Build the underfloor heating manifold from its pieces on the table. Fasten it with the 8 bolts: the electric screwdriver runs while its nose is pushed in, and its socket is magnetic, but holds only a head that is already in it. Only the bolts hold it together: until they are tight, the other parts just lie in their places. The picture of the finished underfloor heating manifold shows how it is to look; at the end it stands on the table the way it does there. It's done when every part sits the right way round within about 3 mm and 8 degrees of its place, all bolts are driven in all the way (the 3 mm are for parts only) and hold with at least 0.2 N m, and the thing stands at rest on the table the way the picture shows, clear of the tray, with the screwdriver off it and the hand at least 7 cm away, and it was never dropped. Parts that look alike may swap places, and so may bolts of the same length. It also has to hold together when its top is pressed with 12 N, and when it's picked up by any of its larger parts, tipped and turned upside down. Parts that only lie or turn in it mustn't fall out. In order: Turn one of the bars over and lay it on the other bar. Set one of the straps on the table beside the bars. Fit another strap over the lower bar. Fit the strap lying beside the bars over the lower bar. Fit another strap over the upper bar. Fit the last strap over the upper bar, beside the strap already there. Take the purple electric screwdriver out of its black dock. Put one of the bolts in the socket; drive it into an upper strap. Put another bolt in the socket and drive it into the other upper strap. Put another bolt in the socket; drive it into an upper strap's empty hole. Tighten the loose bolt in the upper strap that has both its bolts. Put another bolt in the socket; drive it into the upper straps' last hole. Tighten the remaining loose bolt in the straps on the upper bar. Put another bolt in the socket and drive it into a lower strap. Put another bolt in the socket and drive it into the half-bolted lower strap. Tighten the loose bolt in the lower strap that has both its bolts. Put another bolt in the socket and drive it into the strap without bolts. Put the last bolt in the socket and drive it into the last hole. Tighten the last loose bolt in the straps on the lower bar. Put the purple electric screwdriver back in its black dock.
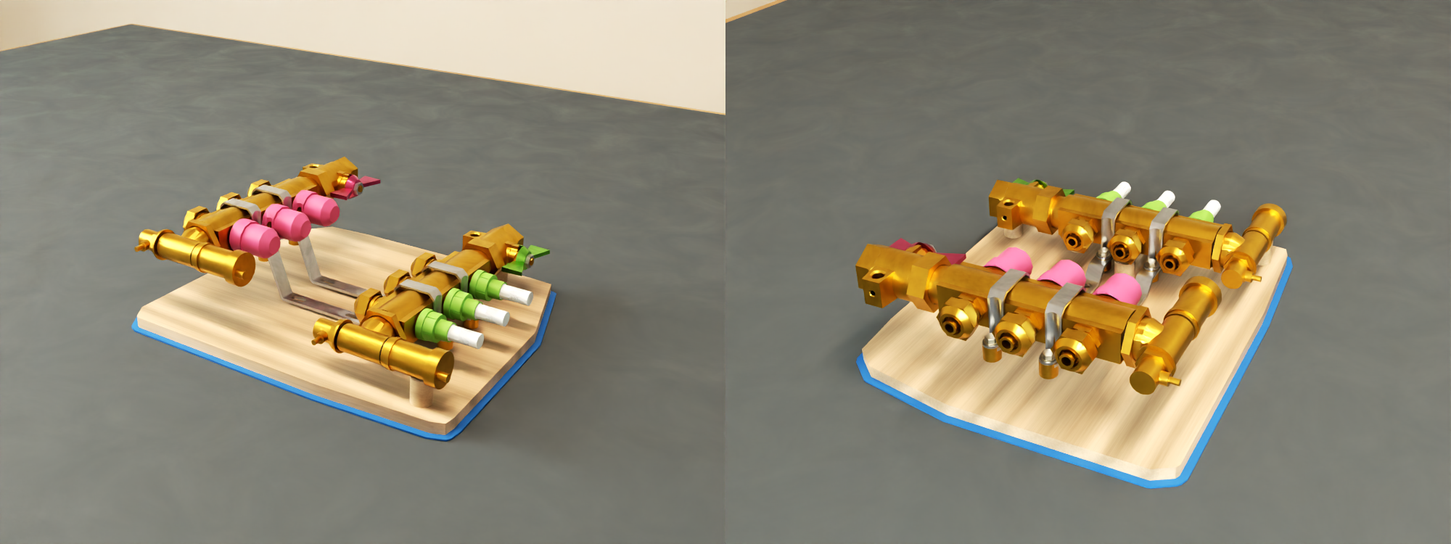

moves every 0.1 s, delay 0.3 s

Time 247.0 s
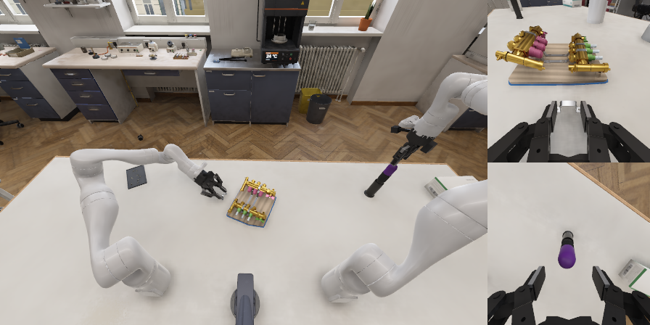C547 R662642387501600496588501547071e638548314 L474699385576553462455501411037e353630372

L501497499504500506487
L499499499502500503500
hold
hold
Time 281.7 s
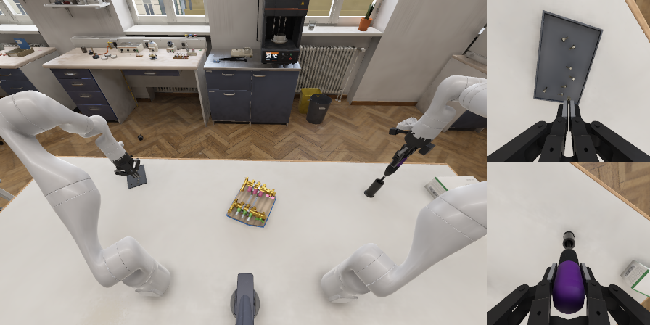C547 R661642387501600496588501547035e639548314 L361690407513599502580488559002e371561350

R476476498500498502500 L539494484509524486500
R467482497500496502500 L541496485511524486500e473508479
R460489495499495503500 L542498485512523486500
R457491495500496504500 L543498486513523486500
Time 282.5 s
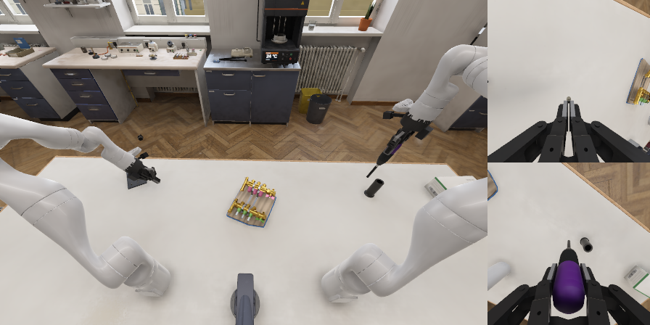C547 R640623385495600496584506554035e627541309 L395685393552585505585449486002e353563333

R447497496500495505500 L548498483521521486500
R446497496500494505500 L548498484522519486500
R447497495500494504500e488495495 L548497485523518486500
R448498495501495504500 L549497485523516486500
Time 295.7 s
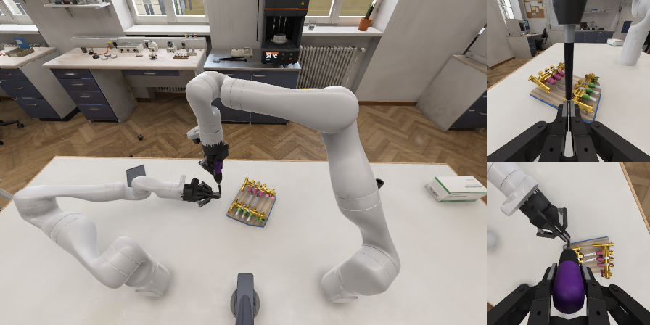C547 R472636371502600496561502580035e547552340 L471682371596526506506501400002e324639336

R501499500
hold
R500499501
R499499501
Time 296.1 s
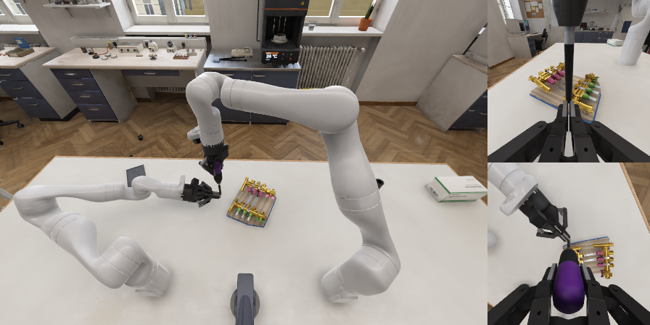C547 R472636370502600497561502580035e547552340 L471682371596526506506501400002e324639336

R498499500500500499500
hold
R500500499
R501500500
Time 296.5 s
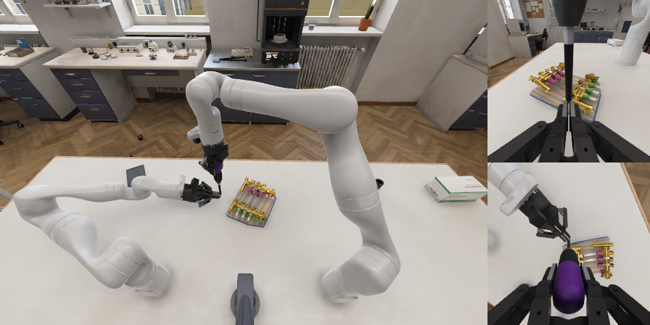C547 R472636371502600496561502580035e547552340 L471682371596526506506501400002e324639336

R501500500
hold
hold
hold
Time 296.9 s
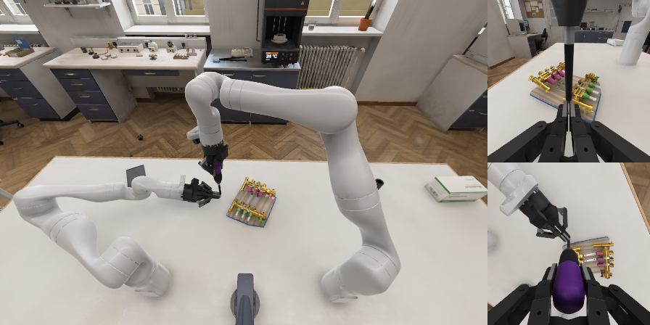C547 R472636371502600496560501580035e547552340 L471682371596526506506501400002e324639336

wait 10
L500500500500500500514
hold
hold
L497500500
L494501500500500500506
R501497501 L485500501
R502493502 L476500502499500502500
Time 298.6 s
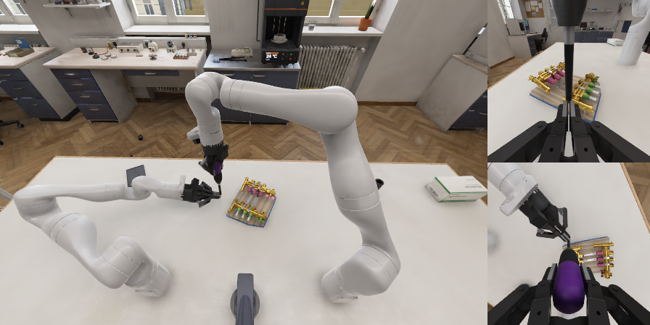C547 R472636370502600496561501580035e547552340 L471682371596526506506501400002e325639337

R507488503 L465500506498499505492
R514486507500499500500 L458499508497500507500
R526486512500497500500 L452499513497499510500
R534489515500496501500 L451498515496499513500
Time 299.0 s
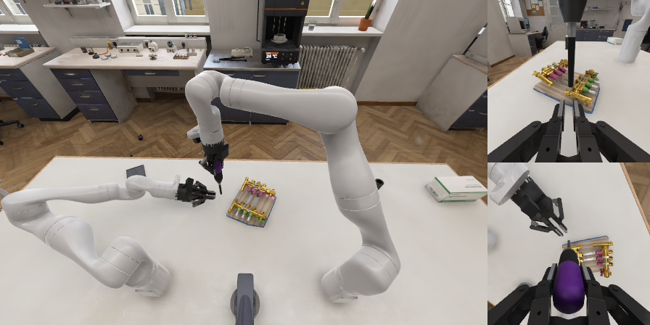C547 R472635371503600496560501580035e547552340 L463682372596528506506500400006e322637331

R540493517500496501500 L450498517495499515500
R543497517500495500500 L451499518495498515500
R545502518500495499500 L450501520495498516500
R546504520500495499500 L449503521495498516500
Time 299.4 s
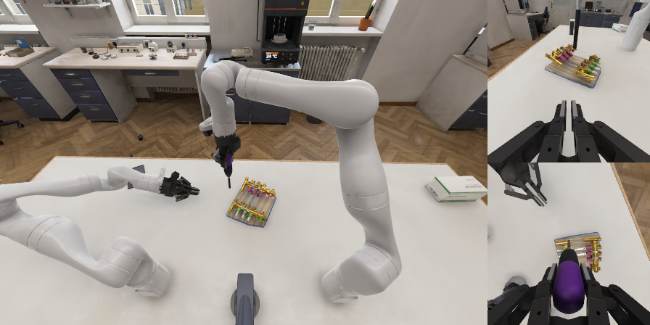C547 R484630376502600497557501582035e555548339 L443682377590544506508496400007e319619322

R544507520499495500500 L449503522495498517500
R542510518499495500500 L450502522495497517500
R536513516500496500500 L452502522495497517500
R529514513501497500500e519500503 L452504522495497517500
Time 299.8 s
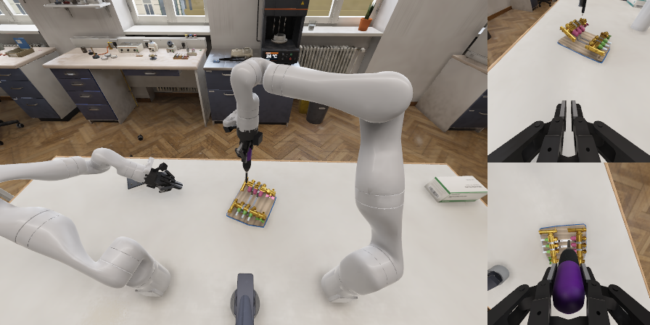C547 R504631384503600497550501586035e568544338 L421682386577563505514492401007e324597320

R520513509 L452505522496496517500
R513511506500499500500 L450505521497496518500
R506505503 L451505521497496518500
R502501501 L451505522496496518500
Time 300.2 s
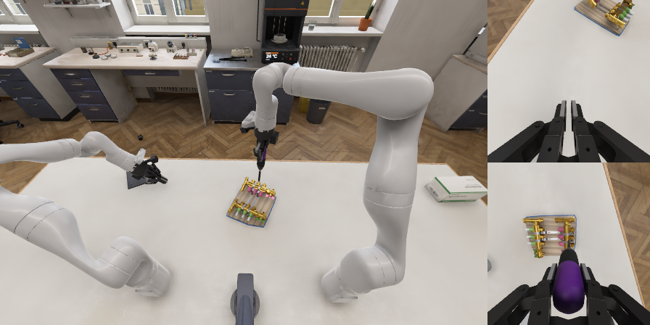C547 R518637390503600497545501589035e578543339 L400684395560580504521489403007e333583324

L451506522496496518500
L450507523497495518500e518494522
L452509522498495518500
L453511522498496518500
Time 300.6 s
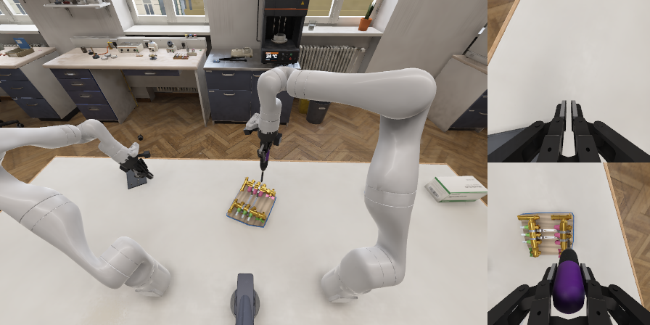C547 R521640391503600497545502589035e580544340 L379686404538592503530491405007e341575331

L459513520499497516500
L465515516499497514500
L475514511499497511500
L486510508500498507500
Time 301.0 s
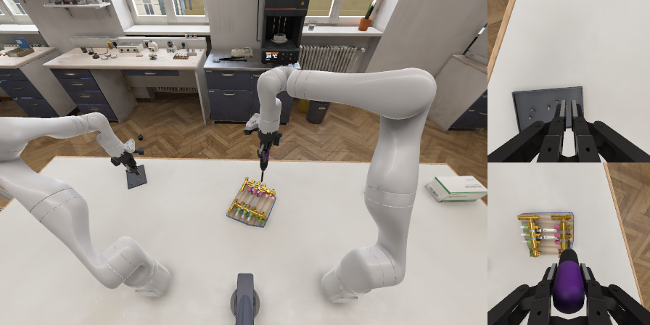C547 R521640391503600497545501589035e580544340 L358689413514599501538496407007e348574341

L493505505
hold
hold
hold
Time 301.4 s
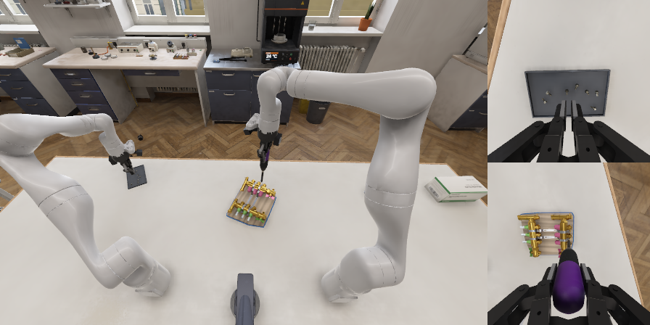C547 R521640391503600497545502589035e580544340 L349694417502600501542500409007e352576348

hold
hold
hold
hold
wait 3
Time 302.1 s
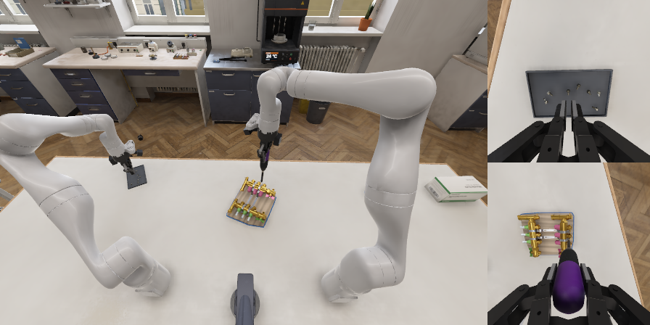C547 R521640391503600497545502589035e580544340 L349694417501600501541500409007e352576348

hold
hold
hold
hold
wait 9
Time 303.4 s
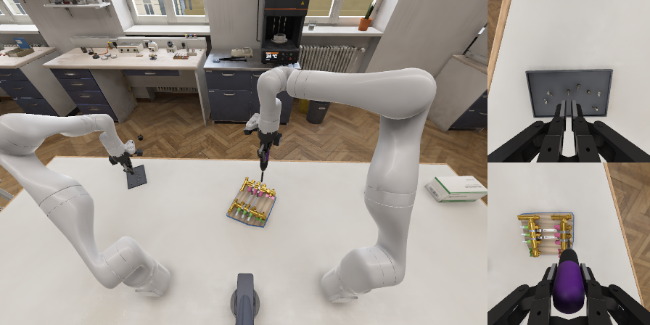C547 R521640391503600497545502589035e580544340 L349694417501600501541500409007e352576348

hold
hold
hold
hold
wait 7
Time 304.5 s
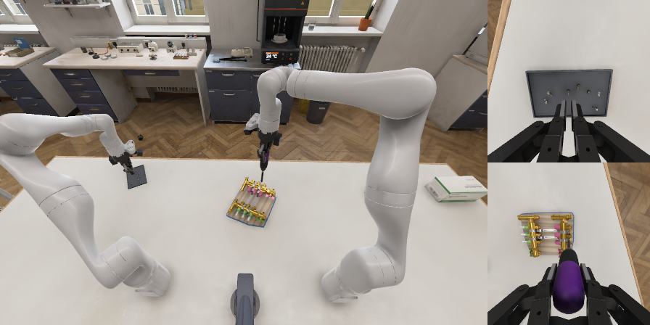C547 R521640391503600497545502589035e580544340 L349694417501600501541500409007e352576348

hold
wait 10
R500501500
R501504500
R501508500
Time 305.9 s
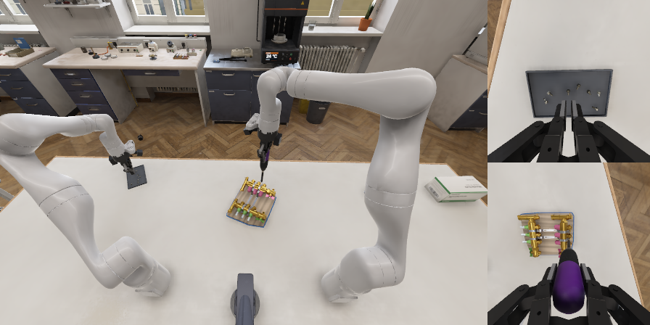C547 R521640391503600497545502589035e580544340 L349694417501600501541500409007e352576348

R501510500
R500510500
R501508500
R500506500
